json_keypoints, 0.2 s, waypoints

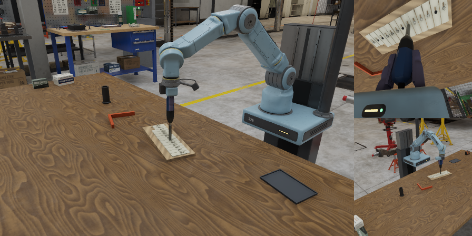R 665 -84 166, 1 -1 -100, 46 89 0, 28. Base. Camera 1269 695 551, -58 -71 -40, -78 63 0
{"arm": {"points": [664.3, -83.1, 286.1, 654.0, -105.3, 166.1, 676.2, -62.4, 166.0]}, "base": [0.0, 0.0, 0.000]}

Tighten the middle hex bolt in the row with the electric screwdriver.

{"arm": {"points": [665.1, -83.3, 282.6, 660.5, -93.1, 162.6, 670.1, -74.6, 162.6]}, "base": [0.2, 0.1, 0.000]}
